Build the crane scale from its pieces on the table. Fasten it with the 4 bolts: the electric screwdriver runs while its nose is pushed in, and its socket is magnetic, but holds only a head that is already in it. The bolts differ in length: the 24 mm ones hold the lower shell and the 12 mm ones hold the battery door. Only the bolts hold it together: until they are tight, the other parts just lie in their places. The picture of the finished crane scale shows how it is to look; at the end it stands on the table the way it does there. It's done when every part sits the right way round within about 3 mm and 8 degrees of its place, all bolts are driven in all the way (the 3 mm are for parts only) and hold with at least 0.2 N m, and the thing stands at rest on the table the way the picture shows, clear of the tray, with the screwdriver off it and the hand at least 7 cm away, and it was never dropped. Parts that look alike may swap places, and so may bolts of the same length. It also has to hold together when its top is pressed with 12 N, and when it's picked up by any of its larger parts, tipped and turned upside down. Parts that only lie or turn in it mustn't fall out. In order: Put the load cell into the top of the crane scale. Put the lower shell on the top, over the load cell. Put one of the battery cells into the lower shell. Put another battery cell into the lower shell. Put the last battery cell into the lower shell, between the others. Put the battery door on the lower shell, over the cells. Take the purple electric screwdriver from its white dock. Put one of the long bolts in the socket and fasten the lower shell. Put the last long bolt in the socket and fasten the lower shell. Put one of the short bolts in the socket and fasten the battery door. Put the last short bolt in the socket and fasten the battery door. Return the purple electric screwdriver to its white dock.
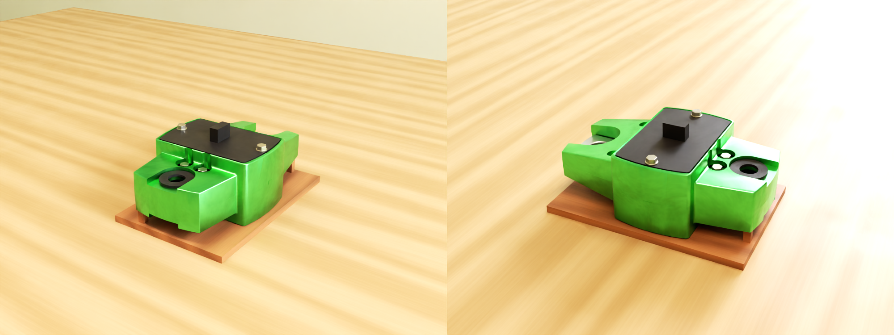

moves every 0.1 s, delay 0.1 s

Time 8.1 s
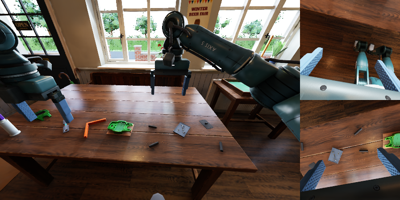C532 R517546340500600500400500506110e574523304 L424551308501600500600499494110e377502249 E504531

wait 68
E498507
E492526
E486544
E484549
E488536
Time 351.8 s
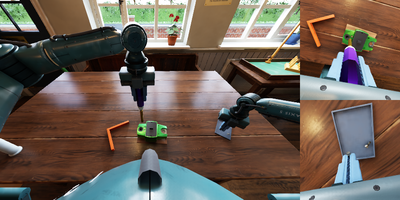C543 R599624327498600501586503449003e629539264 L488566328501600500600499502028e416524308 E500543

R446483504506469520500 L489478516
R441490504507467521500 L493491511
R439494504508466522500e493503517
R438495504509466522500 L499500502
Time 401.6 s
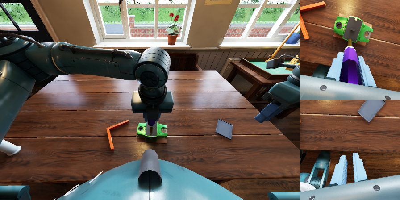C543 R586563299499600500596501528014e633535247 L500575307500599517600500503028e426522310 E500543

L500502500
L500502500
L500503500
L499503500
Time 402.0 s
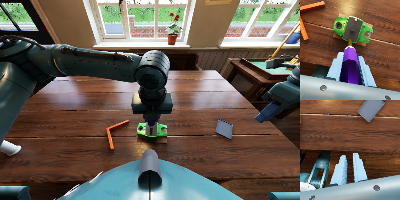C543 R586563299499600500596501528014e633535247 L500577308500598517600500503028e426522310 E500543

L500499500
L500499500
hold
hold
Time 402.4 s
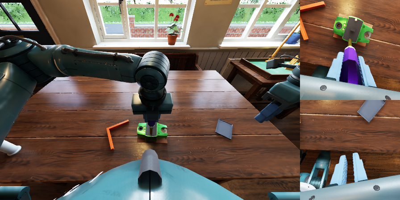C543 R586563299499600500596501528014e633535247 L500577308500598517600500503028e426523310 E500543

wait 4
L500500499
L500501499
hold
L500501499
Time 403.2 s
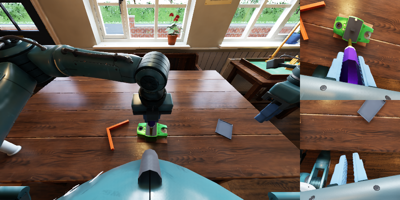C543 R586563299499600500596501528014e633536247 L500577308500598518600500503028e426523311 E500543

L500501498
hold
L500501498
L500499500499500500500
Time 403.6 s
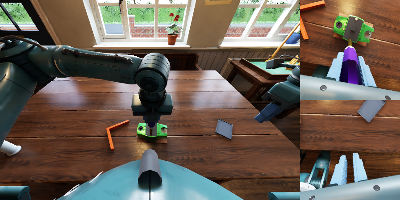C543 R586563299499600500596501528014e633535247 L500577307500598518600500503028e427523311 E500543

L500499504497500500500
L500498508494500500500
L500499510492500499500
L500498510492500499500
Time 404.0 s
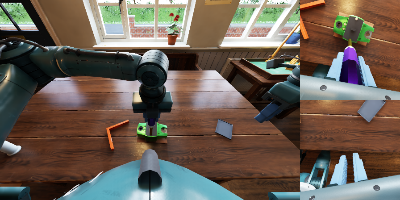C543 R586563299499600500596501528014e633535247 L500577310500599511600500503028e426524311 E500543

L500498510493500499500
L500499510494500500500
L500500508495500500500
L500499505497500500500
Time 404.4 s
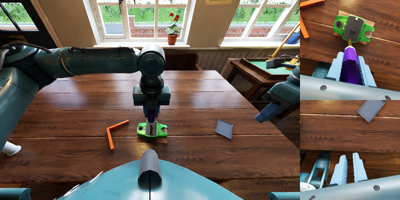C543 R586563299499600500596501528014e633535247 L500577313500600502600500503028e425526311 E500543

hold
hold
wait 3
L500501500
L500503500
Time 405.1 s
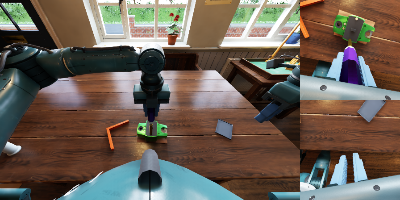C543 R586563299499600500596501528014e633535247 L500577314500600500600500502028e425527311 E500543

L500505501
L500505501
L500505501
L500506500
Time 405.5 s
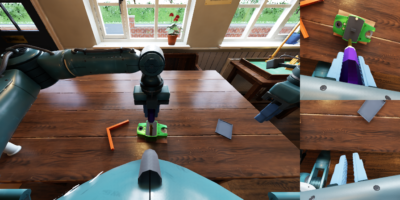C543 R586563299499600500596501528014e633536247 L500578314500600500600500502028e425528311 E500543

L500504500
hold
hold
L500504501
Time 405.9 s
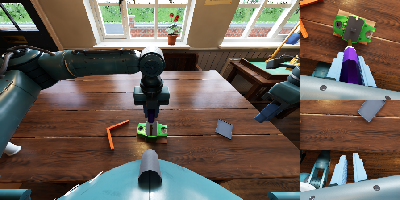C543 R586563299499600500596501528014e633536247 L500579314500600500600500503028e425528311 E500543

hold
hold
L500504500
hold
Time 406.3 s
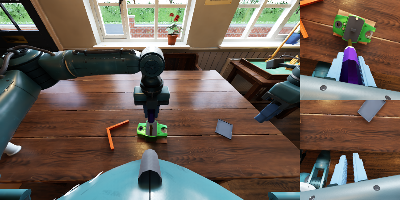C543 R586563299499600500596501528014e633536247 L500579314500600500600500503028e425528311 E500543

hold
L500504501
hold
hold
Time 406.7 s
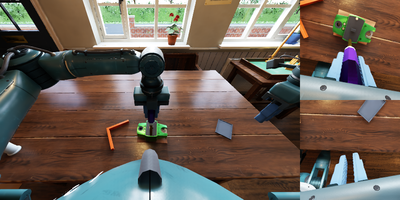C543 R586563299499600500596501528014e633536247 L500579314500600500600500503028e425528311 E500543

L500504500
hold
hold
L500504501
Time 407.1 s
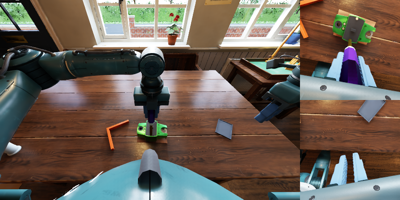C543 R586563299499600500596501528014e633536247 L500579314500600500600500503028e425528311 E500543

hold
L500505501
hold
hold
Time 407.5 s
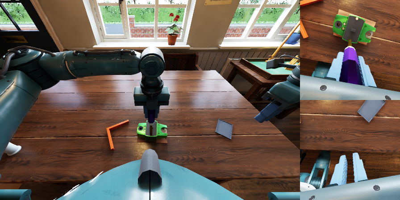C543 R586563299499600500596501528014e633535247 L500580314500600500600500503028e425528311 E500543

hold
hold
hold
hold
